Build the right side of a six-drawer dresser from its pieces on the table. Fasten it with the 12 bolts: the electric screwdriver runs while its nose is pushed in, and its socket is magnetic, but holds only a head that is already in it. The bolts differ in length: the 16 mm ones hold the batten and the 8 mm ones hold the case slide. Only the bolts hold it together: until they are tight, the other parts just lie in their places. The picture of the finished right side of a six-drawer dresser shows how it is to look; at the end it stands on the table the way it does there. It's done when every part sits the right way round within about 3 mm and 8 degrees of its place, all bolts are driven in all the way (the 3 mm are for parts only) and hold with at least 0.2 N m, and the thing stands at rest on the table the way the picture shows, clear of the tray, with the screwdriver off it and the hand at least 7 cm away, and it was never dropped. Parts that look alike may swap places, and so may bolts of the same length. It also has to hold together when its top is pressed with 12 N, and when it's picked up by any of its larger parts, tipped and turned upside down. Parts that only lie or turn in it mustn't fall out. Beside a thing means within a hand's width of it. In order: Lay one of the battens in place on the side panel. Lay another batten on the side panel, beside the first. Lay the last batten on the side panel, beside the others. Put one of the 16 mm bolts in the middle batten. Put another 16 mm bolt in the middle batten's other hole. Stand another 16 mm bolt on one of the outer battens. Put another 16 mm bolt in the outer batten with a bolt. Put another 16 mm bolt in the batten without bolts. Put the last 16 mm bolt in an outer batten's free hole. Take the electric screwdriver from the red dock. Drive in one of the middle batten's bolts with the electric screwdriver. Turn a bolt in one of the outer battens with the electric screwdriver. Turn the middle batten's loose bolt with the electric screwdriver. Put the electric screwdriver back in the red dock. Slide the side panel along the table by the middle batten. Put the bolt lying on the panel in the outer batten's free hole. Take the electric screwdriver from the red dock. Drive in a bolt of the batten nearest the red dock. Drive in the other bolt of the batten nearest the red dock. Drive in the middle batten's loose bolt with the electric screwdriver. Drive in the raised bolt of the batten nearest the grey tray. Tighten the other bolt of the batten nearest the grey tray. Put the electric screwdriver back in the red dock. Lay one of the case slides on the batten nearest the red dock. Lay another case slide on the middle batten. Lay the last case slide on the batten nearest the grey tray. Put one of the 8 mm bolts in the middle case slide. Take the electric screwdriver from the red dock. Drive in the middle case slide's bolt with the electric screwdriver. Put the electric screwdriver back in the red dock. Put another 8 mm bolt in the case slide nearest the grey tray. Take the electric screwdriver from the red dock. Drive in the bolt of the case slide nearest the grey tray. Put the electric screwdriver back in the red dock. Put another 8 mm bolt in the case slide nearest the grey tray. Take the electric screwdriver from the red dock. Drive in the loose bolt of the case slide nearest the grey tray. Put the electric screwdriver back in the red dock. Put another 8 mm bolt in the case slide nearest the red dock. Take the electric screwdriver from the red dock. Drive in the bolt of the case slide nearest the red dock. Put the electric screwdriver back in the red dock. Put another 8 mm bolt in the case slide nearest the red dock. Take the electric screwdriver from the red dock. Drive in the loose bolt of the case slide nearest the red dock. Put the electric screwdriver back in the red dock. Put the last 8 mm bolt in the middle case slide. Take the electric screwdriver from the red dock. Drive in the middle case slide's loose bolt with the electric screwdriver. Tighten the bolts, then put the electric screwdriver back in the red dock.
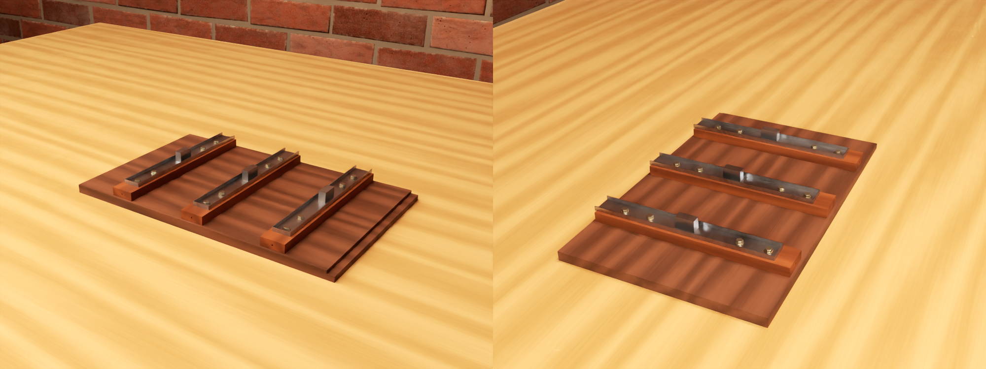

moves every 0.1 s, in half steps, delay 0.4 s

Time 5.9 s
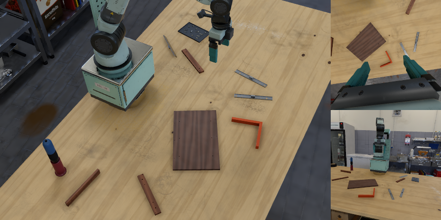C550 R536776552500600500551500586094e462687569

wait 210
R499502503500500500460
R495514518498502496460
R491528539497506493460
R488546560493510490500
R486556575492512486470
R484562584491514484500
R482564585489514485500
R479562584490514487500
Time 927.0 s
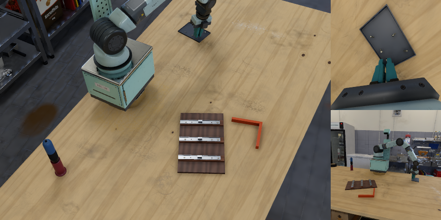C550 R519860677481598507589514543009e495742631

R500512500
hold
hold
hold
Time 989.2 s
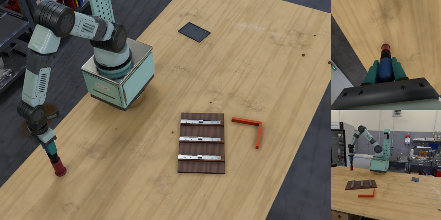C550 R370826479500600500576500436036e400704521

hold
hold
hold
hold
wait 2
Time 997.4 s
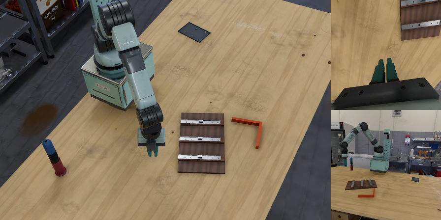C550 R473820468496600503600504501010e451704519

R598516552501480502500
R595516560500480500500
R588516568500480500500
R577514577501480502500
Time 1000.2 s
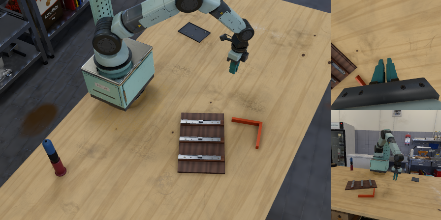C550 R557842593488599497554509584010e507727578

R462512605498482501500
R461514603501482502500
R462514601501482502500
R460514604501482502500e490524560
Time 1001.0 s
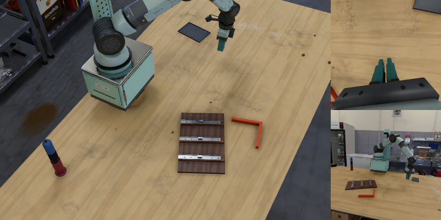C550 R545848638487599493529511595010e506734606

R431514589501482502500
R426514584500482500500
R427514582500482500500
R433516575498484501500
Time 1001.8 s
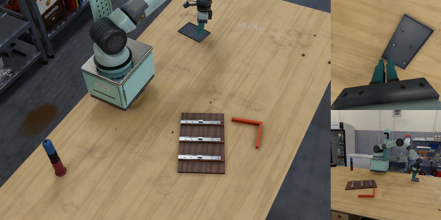C550 R522854677488599489503512599010e495743631

R490520511500498500500
R497512503
hold
hold
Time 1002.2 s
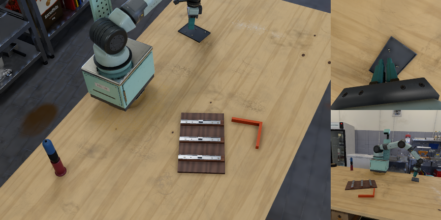C550 R511856689489598487494513599010e490748639

hold
hold
hold
hold
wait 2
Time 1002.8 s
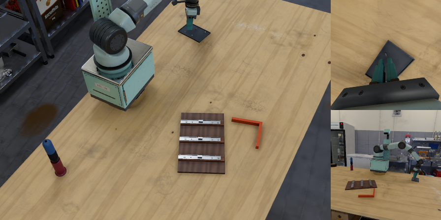C550 R509859691489598487493512599010e489750641

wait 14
R497502499
R484504499
R469506499
R462508500
R467508500
R475508498
R482512499
R493514499
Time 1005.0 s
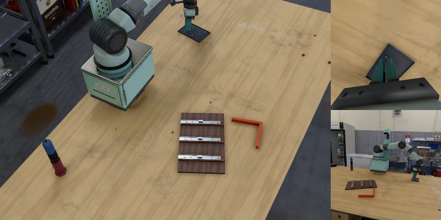C550 R506860691489598487493512599010e488749641

R497514499
R500508500
hold
hold
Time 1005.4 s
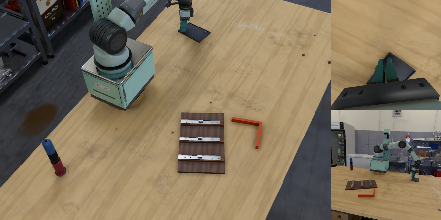C550 R501862691489599487493512599010e487748643

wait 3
R500502500502500499500
hold
R500502500
hold
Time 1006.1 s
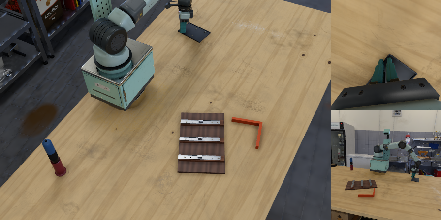C550 R500864691489598487493513599010e487749643

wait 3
R500500500500500500503
hold
hold
R500500500500500500495
hold
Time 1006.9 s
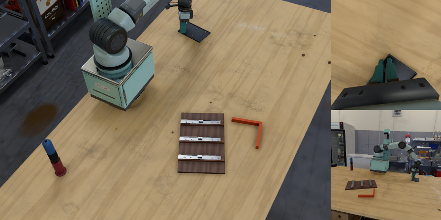C550 R500864691489599488493512599010e487749643

hold
hold
hold
R500500500500500500497
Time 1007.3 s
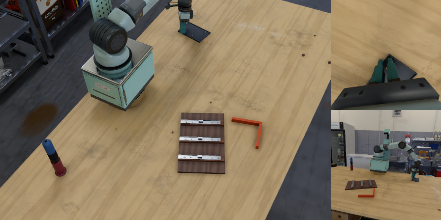C550 R500864691489599488493512599013e487749643

hold
hold
hold
hold
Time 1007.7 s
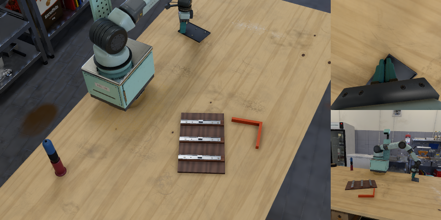C550 R500864691489599488493512599005e487749643

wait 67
R499494498
R501478497501498502500
R506464489500496504500
R512460468500492509500
R516466444500486513500
R523466421498480519500
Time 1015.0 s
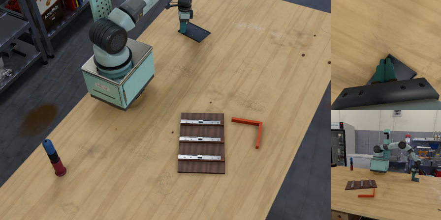C550 R500864691489599488493512599005e487749643

R527468404497476523500
R529470395496474526500
R526474394494472525500
R523476391494472525500
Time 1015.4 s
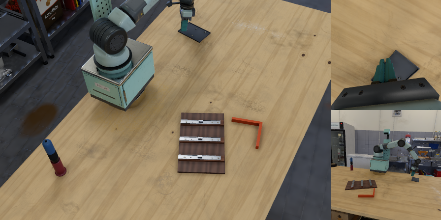C550 R502856685484598487487511599005e490742637

R520478390492472526500
R518480391489472525500
R516482387489472525500
R515484388488472523500e521502451
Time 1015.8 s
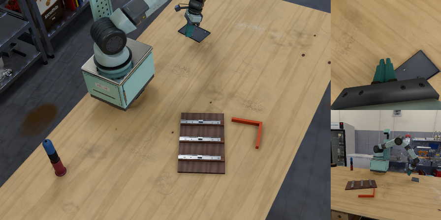C550 R507850664472594481468509594005e499738622

R512486387486472522500
R511486385484472523500
R511488385484472523500
R508490382481472522500
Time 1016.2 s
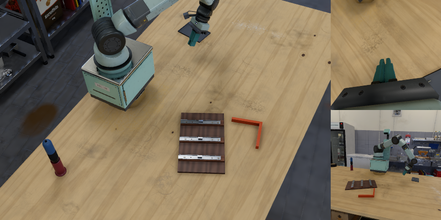C550 R511846641460587469448507585005e505737610

R504492384481472520500
R501494383480470518500
R502496385480470518500
R500498384477470517500e510510482
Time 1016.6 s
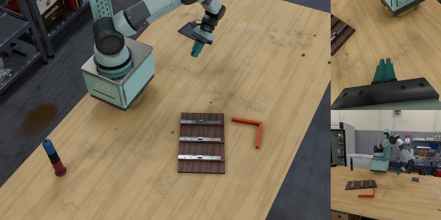C550 R513843617455576453431504573005e508737601

R496500385476472515500
R494504386475472513500
R492506382475470513500
R491506388475470512500
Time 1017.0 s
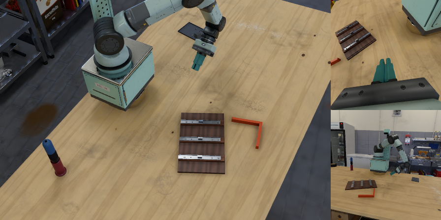C550 R513842593457562434417502556005e510737597

R489508389474470510500
R490514392475472507500
R489516399476472505500e513548500
R489520408477474504500
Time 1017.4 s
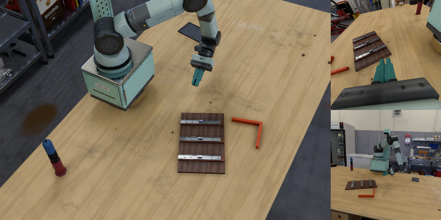C550 R512843569466545417408501538005e511740595

R488524426481478502500
R491530447485484500500
R494534468489490501500
R497534484
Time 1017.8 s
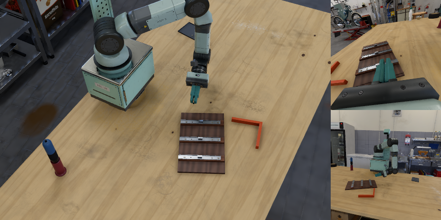C550 R509845547482527405402500519005e514748595

R500526496
R500514500
hold
hold
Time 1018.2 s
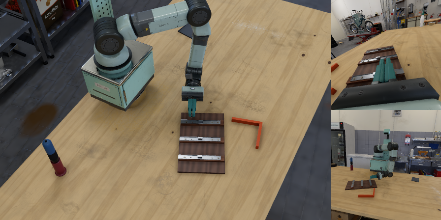C550 R507851535493516401400500507005e516760596

hold
hold
hold
hold
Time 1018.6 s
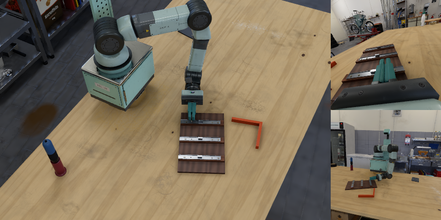C550 R507854534494515401400500507005e516764596

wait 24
R502502499
R504506498
R504508500
R503506501
R500504500
R500504500
R500504500
R500504500
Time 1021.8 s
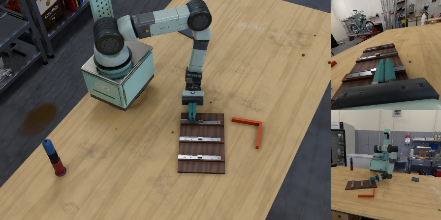C550 R507855534493515401400500507005e516765596

R500504500
R500504500
R500504500
hold
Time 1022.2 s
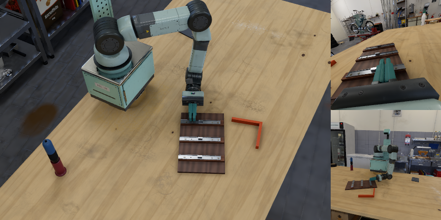C550 R507856534493515401400500507005e516766596

hold
R500500500
hold
hold
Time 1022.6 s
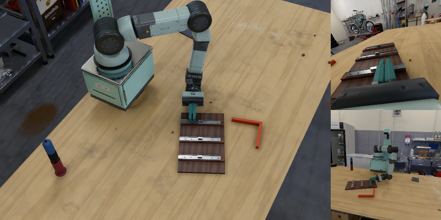C550 R507857534493515401400500507005e516766596

hold
hold
hold
hold
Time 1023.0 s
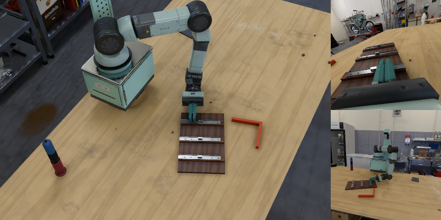C550 R507857534494515401400500506005e516766596

R502502499
hold
R502502499
R502502499
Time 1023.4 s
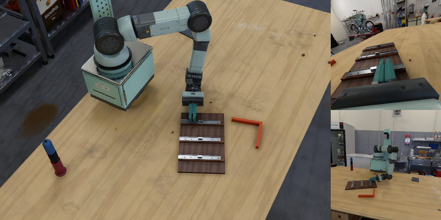C550 R507857534494515401400500507005e516766596

hold
hold
hold
hold
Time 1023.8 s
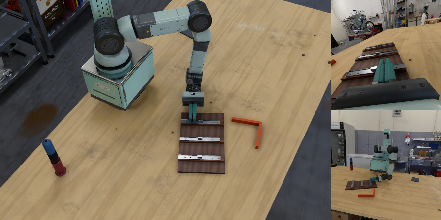C550 R508857534493515401400500507005e516766596

hold
R500504500
hold
hold
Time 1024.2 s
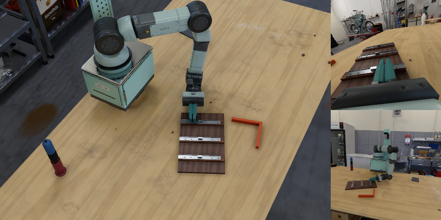C550 R508857534493515401400500507005e516766596

hold
hold
hold
hold
